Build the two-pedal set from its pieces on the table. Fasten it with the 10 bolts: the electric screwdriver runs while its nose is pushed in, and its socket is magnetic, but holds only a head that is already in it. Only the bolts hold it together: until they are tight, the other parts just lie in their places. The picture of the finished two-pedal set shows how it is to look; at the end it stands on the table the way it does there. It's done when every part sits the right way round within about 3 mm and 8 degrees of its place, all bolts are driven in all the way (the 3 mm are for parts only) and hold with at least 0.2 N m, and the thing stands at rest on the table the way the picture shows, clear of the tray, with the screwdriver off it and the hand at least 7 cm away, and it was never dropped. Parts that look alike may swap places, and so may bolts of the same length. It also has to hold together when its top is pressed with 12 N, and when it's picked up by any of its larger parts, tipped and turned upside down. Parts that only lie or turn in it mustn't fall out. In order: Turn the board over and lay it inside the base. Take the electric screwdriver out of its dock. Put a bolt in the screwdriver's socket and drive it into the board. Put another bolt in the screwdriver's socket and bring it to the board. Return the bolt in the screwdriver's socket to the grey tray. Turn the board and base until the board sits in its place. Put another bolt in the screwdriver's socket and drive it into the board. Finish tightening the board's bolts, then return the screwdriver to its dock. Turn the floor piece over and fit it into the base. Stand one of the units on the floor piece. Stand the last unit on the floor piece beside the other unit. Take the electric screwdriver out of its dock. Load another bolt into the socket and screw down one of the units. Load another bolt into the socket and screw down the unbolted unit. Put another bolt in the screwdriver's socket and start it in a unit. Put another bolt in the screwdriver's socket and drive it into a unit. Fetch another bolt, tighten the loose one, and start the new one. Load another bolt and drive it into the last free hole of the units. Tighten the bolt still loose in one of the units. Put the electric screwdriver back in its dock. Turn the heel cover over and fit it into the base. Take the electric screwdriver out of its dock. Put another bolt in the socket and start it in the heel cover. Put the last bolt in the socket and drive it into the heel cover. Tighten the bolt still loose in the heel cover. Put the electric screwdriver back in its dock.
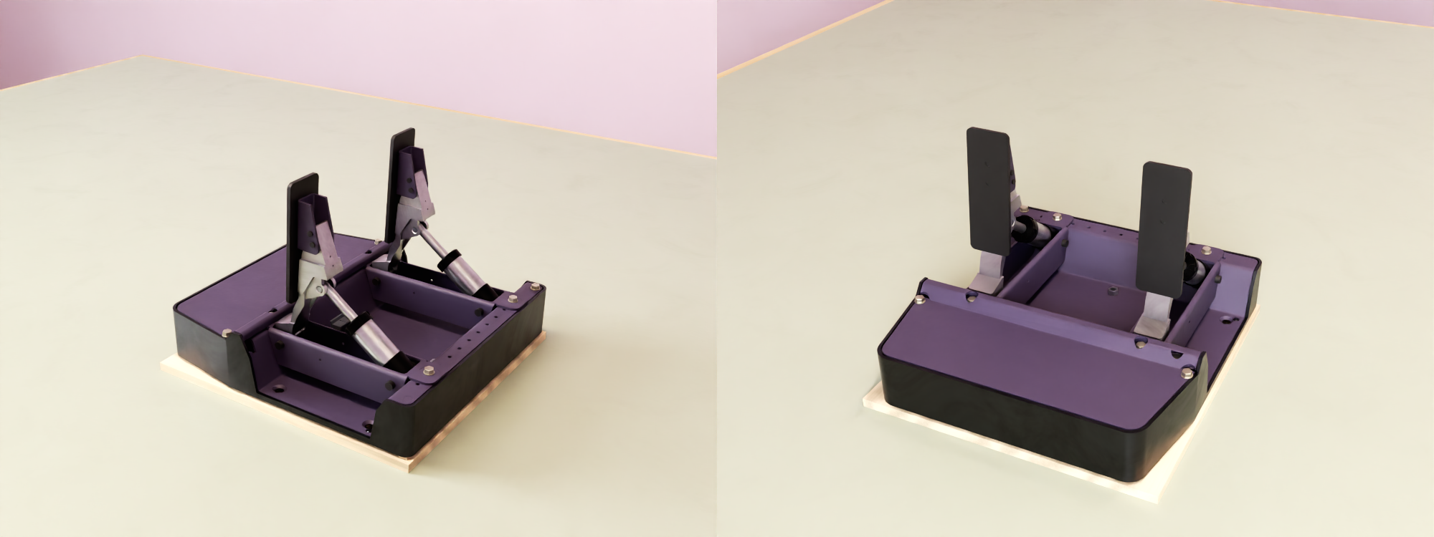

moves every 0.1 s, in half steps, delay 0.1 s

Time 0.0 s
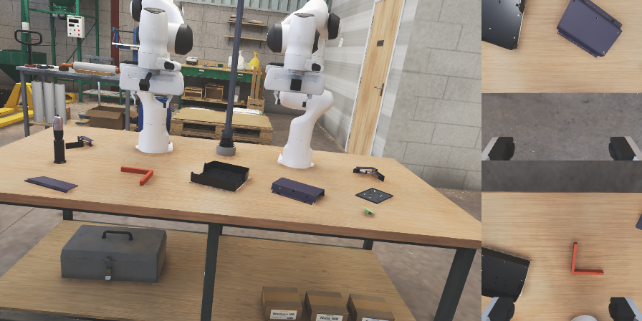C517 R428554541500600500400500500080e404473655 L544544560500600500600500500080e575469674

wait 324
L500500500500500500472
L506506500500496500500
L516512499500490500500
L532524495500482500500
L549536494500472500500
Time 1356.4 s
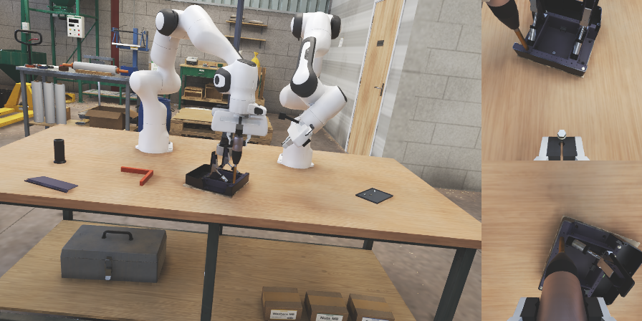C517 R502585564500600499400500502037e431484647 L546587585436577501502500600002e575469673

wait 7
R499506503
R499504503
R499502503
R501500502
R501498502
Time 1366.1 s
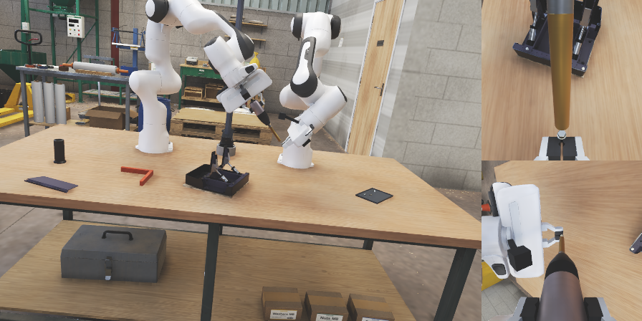C517 R517554585566575498425566501037e415472667 L546587585436577501502500600002e575469673

R503502501
hold
hold
hold
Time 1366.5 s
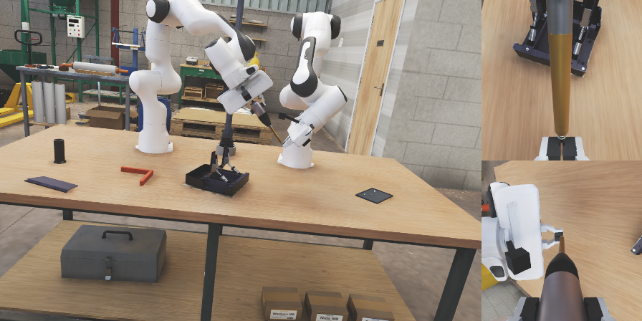C517 R518554585566575498425566501037e415472667 L546587585436577501502500600002e575469673

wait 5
R500500500
R502502499
hold
R501500502
R501500502
hold
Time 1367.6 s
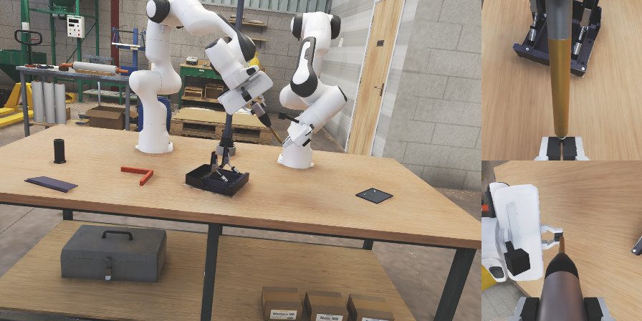C517 R518555585566575498425566501037e416472667 L546587585436577501502500600002e575469673

R502502499
R502502499
R504504499
R504504499
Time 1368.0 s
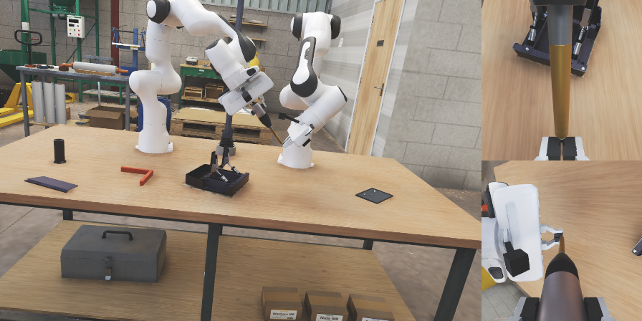C517 R519556585566575497425566501037e416472666 L546587585436577501502500600002e575469673

R504506501
R507508502
R507508502
R506506500
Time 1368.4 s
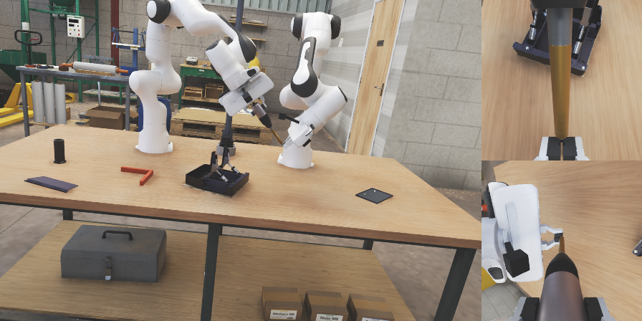C517 R519556585566575498425566501037e417472666 L546587585436577501502500600002e575469673

R506506500
R506508500
hold
R505506502
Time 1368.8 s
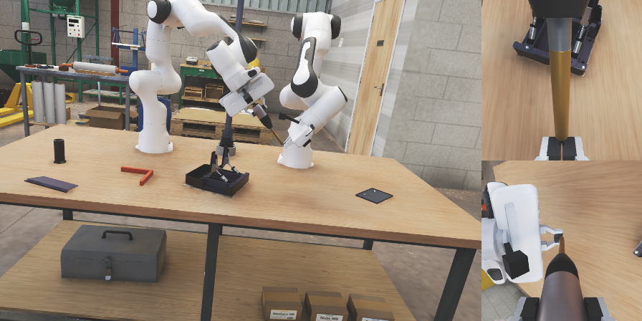C517 R520557584566575498425566501037e417473665 L546587585436577501502500600002e575469672

hold
hold
R503502501
R503498501
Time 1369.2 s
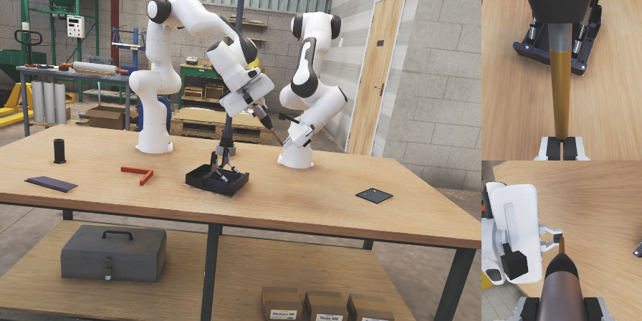C517 R520557584566575498425566501037e417473665 L547588585436577501502500600003e575469672

R501498502
R501498502
hold
hold
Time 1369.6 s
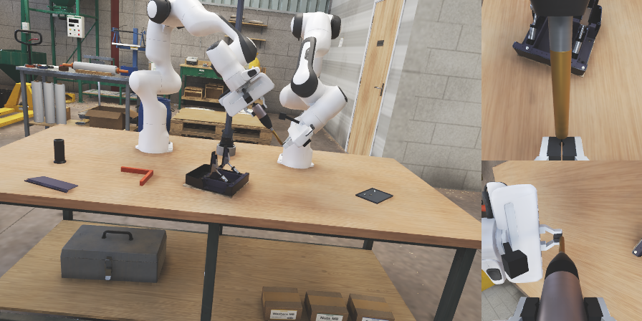C517 R519556585566575497425566501037e417472666 L546587585436577501502500600002e575469673

hold
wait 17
L497498499500500500515
L497498499500500500510
hold
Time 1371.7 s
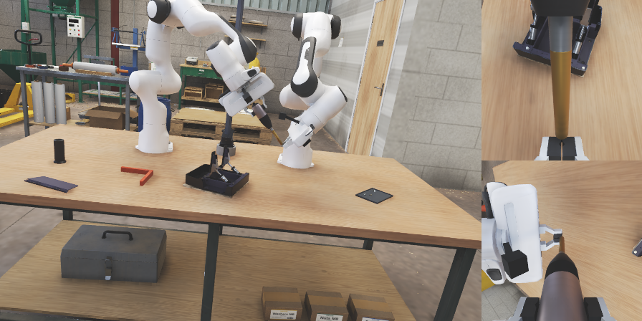C517 R519556584566575497425566501037e417472666 L546587584436577501502500600005e575469673

L498500501
hold
hold
hold
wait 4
